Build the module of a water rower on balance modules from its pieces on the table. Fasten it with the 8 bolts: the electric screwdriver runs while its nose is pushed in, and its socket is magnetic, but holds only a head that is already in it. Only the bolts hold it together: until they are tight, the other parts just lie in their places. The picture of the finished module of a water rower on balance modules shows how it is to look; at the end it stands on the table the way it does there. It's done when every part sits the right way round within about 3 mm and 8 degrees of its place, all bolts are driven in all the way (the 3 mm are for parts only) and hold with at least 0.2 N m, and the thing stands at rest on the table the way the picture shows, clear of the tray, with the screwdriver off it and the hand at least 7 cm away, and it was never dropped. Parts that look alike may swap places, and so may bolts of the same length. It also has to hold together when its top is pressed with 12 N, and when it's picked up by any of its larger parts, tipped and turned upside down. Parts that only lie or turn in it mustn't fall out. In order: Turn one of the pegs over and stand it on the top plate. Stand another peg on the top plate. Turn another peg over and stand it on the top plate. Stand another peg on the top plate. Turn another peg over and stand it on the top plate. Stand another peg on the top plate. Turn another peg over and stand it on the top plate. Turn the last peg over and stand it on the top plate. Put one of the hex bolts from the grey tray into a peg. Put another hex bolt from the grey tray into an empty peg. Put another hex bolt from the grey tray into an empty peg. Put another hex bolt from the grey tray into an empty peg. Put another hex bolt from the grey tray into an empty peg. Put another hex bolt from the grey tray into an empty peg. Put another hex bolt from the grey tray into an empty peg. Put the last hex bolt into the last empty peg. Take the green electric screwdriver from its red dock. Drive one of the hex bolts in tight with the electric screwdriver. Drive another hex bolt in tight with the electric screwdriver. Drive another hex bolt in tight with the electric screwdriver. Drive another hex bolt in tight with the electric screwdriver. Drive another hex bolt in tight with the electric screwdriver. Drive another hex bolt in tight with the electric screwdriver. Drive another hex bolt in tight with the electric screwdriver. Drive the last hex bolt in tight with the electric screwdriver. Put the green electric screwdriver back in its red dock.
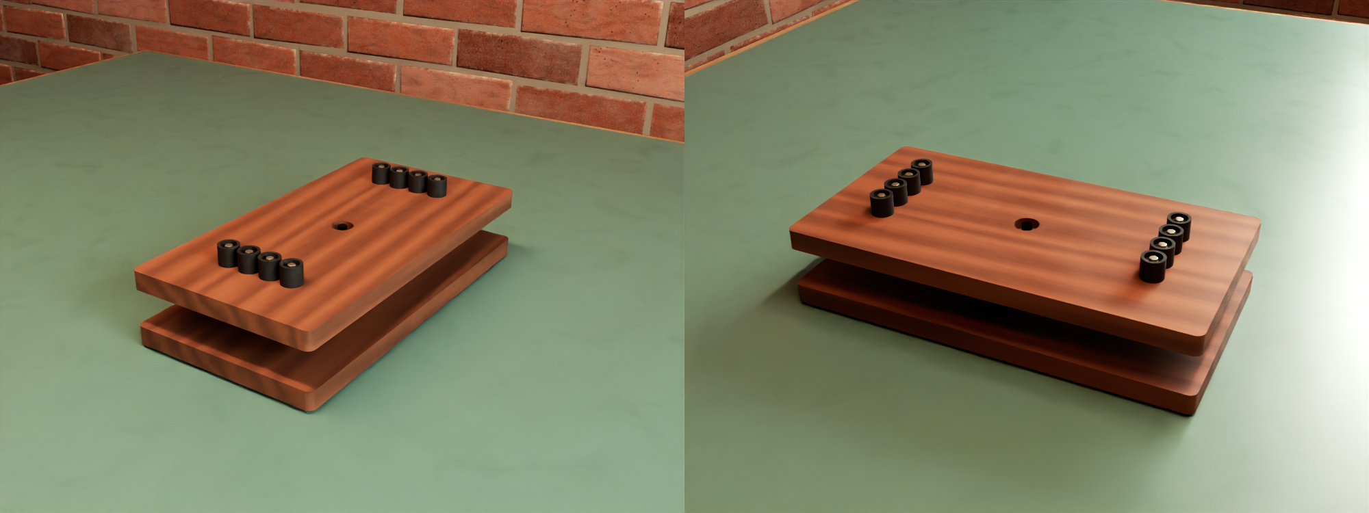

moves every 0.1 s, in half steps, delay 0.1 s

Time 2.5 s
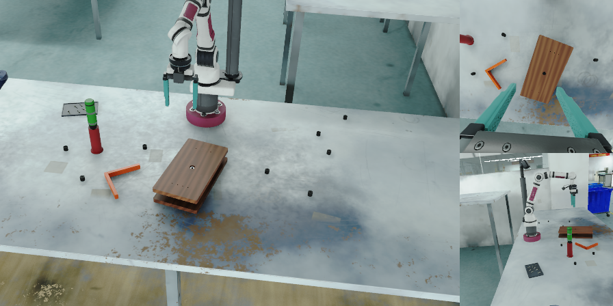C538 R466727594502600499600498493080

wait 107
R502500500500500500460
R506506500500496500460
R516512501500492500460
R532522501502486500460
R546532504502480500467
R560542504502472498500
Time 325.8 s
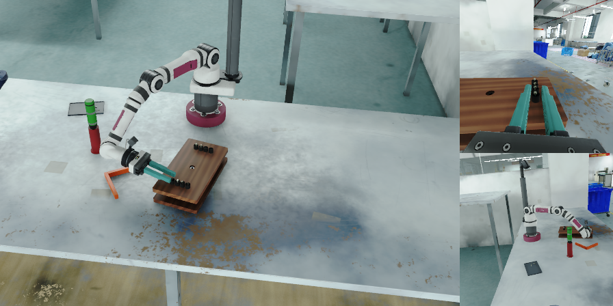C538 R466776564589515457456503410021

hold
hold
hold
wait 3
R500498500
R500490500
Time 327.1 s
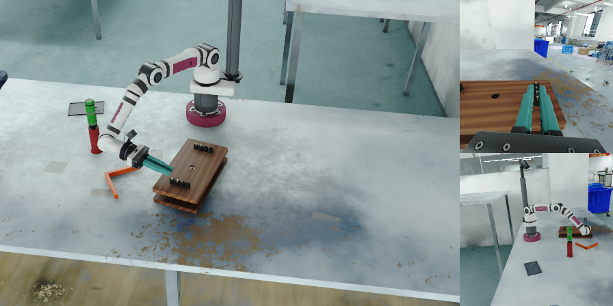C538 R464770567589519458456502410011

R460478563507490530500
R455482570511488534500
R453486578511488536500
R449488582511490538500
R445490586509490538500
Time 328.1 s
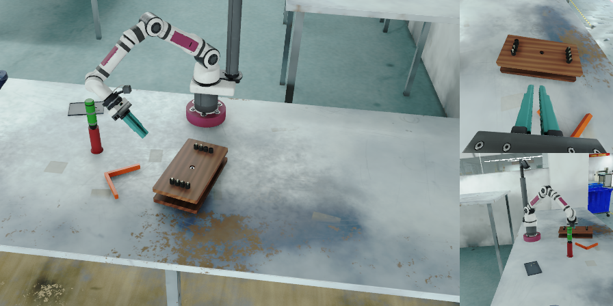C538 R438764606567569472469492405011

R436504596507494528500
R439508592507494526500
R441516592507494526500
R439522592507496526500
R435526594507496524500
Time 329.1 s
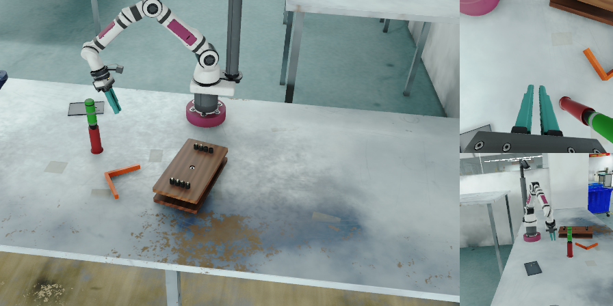C538 R402774656531594484481489402011

R429532587509496524500
R427530589509494524500
R429530589509494524500
R431532592509496524500
R431532592509496524500
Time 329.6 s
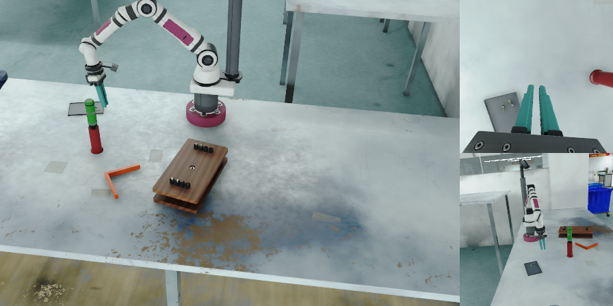C538 R384782679513599491487492401011

R431530588509494524500
R435526578509494522500
R446522568509496518500
R460516549507498514500
R475512531504498510500
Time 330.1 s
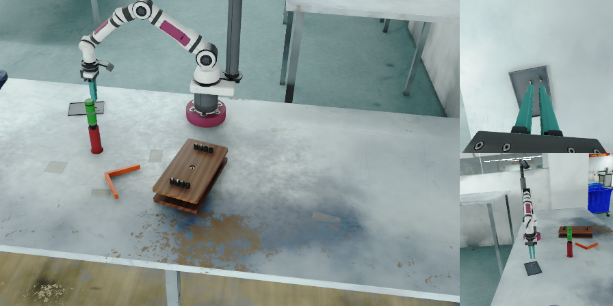C538 R368789699496600497492497400011

R487506516
hold
R498500502502500502500
hold
hold
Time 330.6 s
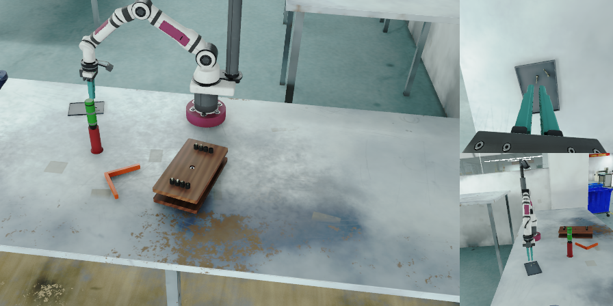C538 R366790702492600498493498400011

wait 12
R502502500
R504506500
R506512498
R510520498500502500500
R514526499
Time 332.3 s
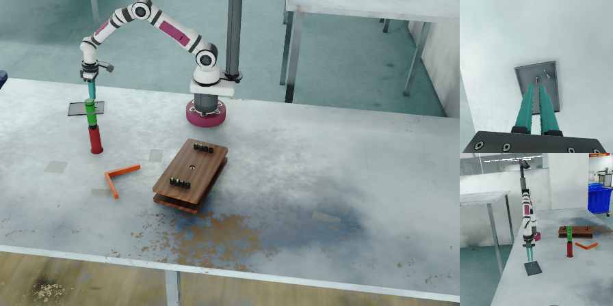C538 R366791702492600499493498400011

R516530499
R512530498
R508526498
R504520500500502500500
R502514500
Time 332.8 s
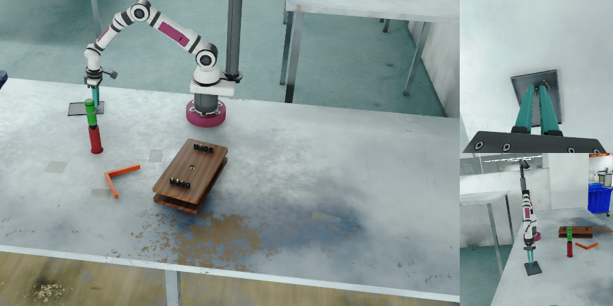C538 R369798702492600499492498400011

R502510500
R500506500
R500504500
hold
R500502500500500500490
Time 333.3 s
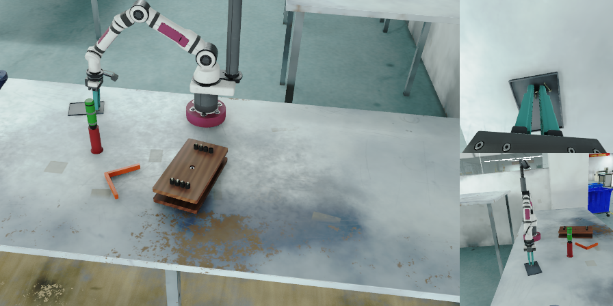C538 R370800702492600499491498400010

hold
hold
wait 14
R500500500
R502496500
R504488496500498498500
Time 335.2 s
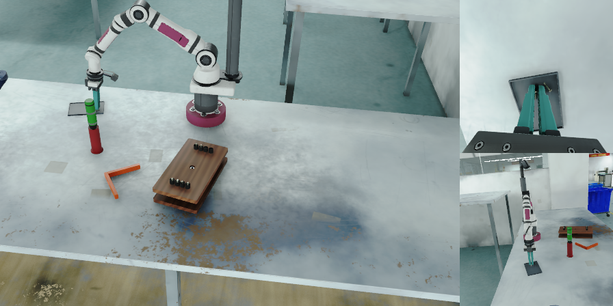C538 R370800702492600499491498400007

R508480494504494496500
R520476487508488494500
R537474477514480491500
R557478468522472487500
R571482461529464483500
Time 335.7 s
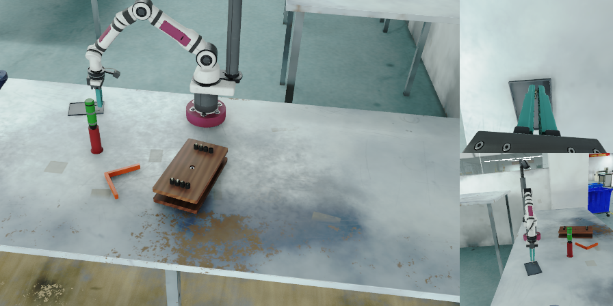C538 R375795698497600506503506400007

R582484455533458479500
R586482451535456477500
R588480451535454479500
R588480449535454481500
R588480449537454481500
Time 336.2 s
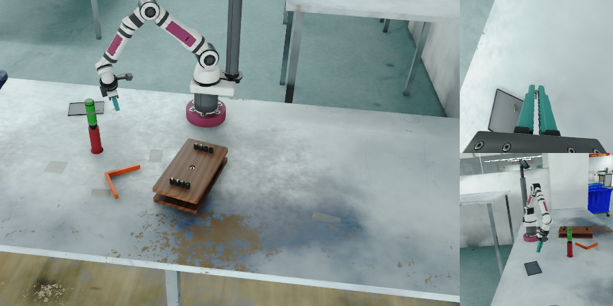C538 R396789687504593535542531415007

R584480449537454481500
R580478447537454483500
R580478445537454485500
R582480445535454485500
R584484449534454487500
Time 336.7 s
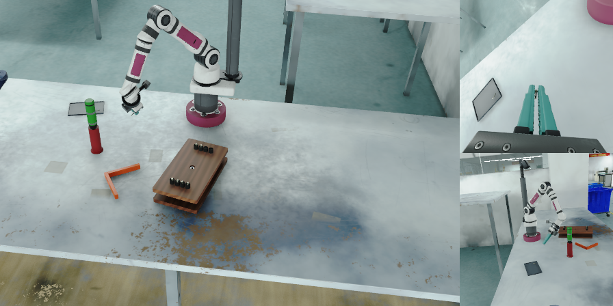C538 R416782673493576564576546454007

R586484449534454487500
R584480449534454489500
R580478447534454489500
R578478445534452489500
R580478443534452489500
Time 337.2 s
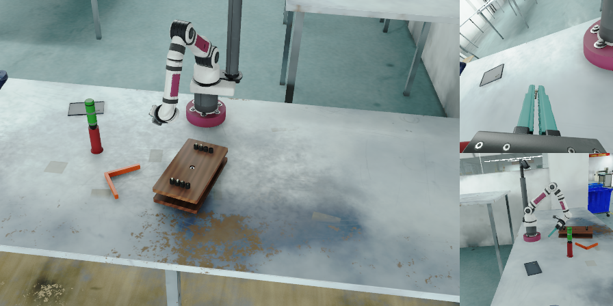C538 R436776658467556577589545505007

R584478443534452491500
R584480445534452493500
R582482447534452493500
R580486447534452493500
R580492449532452493500
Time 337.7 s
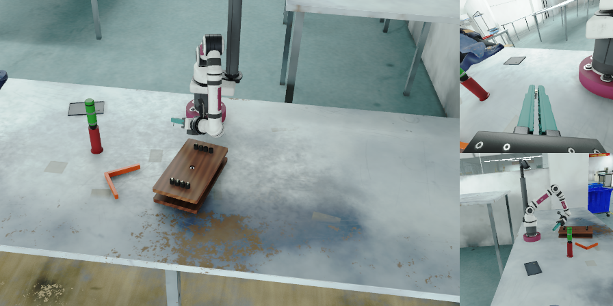C538 R456770642437536569577531555007

R580496447532452495500
R582498443534450497500
R578498443532454497500
R568498448526460497500
R551500462520468497500
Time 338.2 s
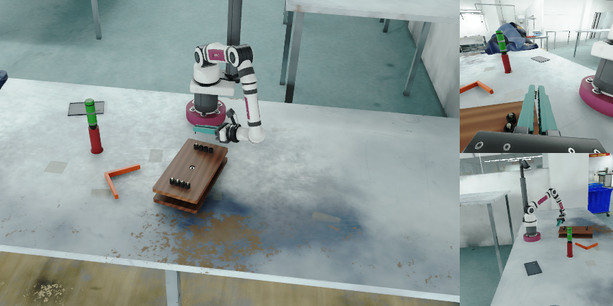C538 R476769626413521544546507588007

R535500475514478499500
R518500487508488498500
R508502494504494500500
hold
R500500500
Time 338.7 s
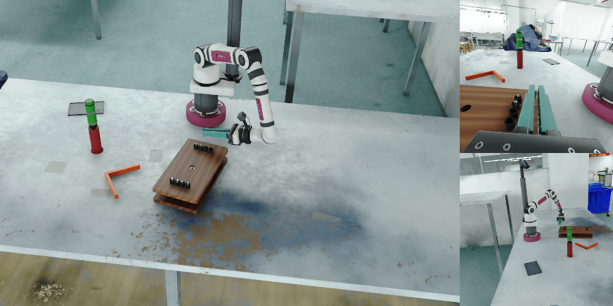C538 R483769620407519533533499594007

hold
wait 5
R500500498
R502500494
R502502488
R503502478
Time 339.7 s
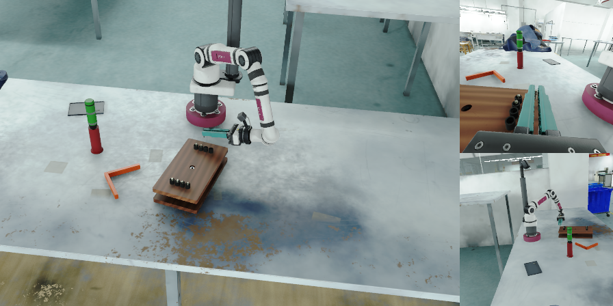C538 R483769620407518533533499594007

R505502470
R507504464
R505506462
R503506468
R503508476
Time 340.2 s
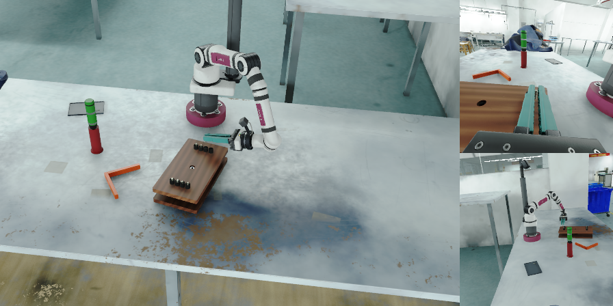C538 R485770612407518533534499594007

R503510486
R502512494
R500510498
R500508500
R500506500
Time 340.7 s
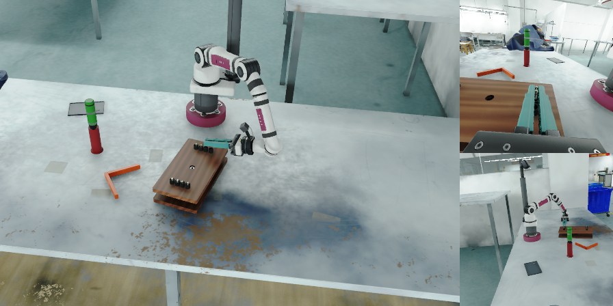C538 R485773609407518533533499594007

R500506500
hold
hold
hold
hold
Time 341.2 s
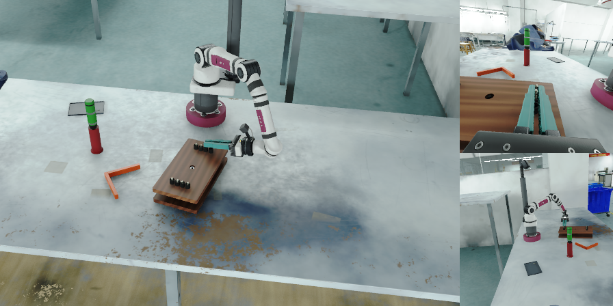C538 R485774609407518533533499594007

hold
hold
hold
hold
R500502500
R502506498
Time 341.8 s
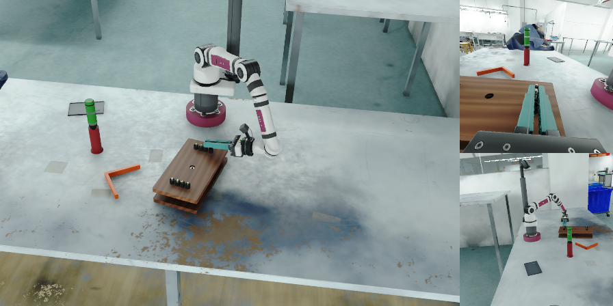C538 R485774609407518533533499594007

R502508498
R500508500
R500508500
R500506500
hold
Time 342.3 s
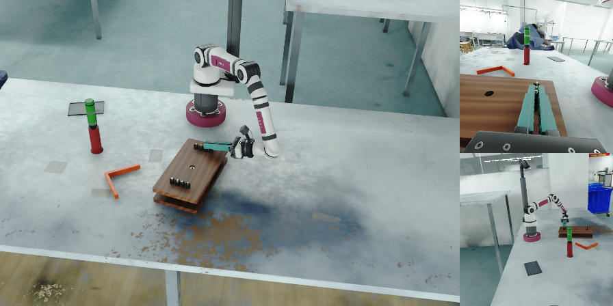C538 R485776608407518533533499594007

hold
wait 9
R500500500500500500514
R500500500500500500504
hold
hold
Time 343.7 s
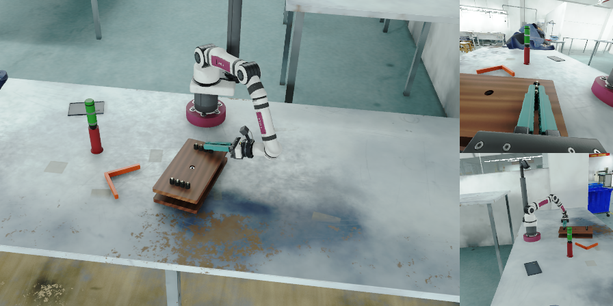C538 R485776608407518533533499594014

hold
hold
hold
hold
hold
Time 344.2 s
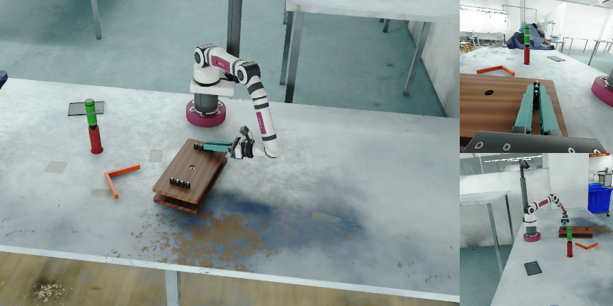C538 R485776608407518533533499594011

R500498500
R500496500
R500490500
R500484502500502500500
R498478504496504502500
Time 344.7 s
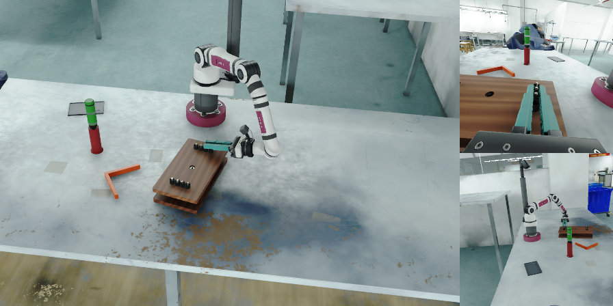C538 R485774608407518533533499594011

R492472508492510506500
R481472517484518513500
R471474531477528519490
R459478541469538525500
R452482546465544531500
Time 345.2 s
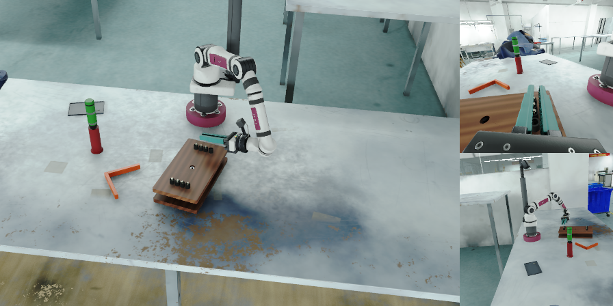C538 R480767614412515545547515587002

R450484550463546533500
R450484550463548533500
R450484548465548533500
R452486548467548533500
R454490548467548535500
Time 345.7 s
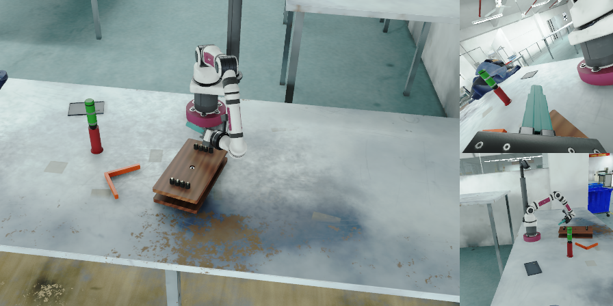C538 R468762628433512574566556551000

R454494546469548537500
R456498546471548537500
R458500547471548537500
R456504546473548539500
R456506544474550541500
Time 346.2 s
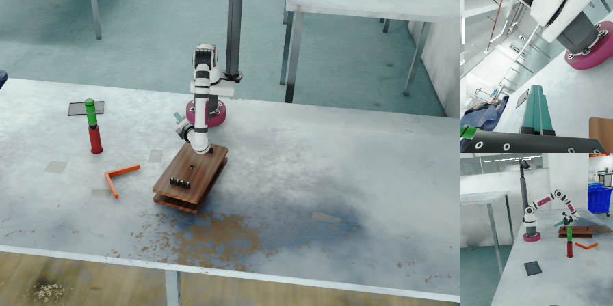C538 R457761642465519592555584503000

R456508544475550539500
R456512542475550539500
R454514542476550541500
R453516540478550541500
R451518540478548541500
